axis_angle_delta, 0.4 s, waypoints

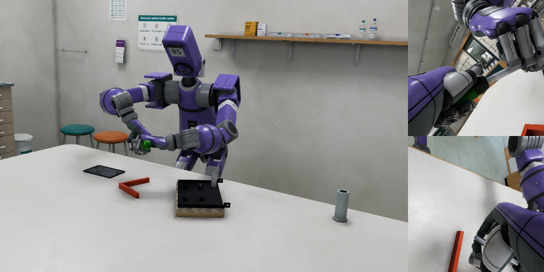R 626 -12 870, 41 0 -91, -52 82 -23, 0, tips 18 41 106, 19 53 108, 7 45 62, -10 43 56. L 727 26 890, 38 -56 -74, -13 76 -64, 0, tips 65 -96 78, 21 -31 71, 5 -28 60, -11 -25 56. Base. Camera 2004 725 1324, -92 -31 -23, -33 94 4

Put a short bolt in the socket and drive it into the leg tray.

right position: -0.9 -0.5 -0.2; rotation: 0.09 -0.27 0.96 0.3; thumb: 0.0 1.2 -0.9; index: 0.2 -1.0 -0.6; middle: 0.0 0.0 0.0; ring: 0.0 0.0 0.0
left position: 0.1 0.0 -0.2; rotation: 0.48 -0.71 0.51 1.2; thumb: -0.1 0.0 0.1; index: 0.0 0.0 -0.5; middle: 0.0 -0.3 -0.2; ring: -0.1 -0.4 -0.6
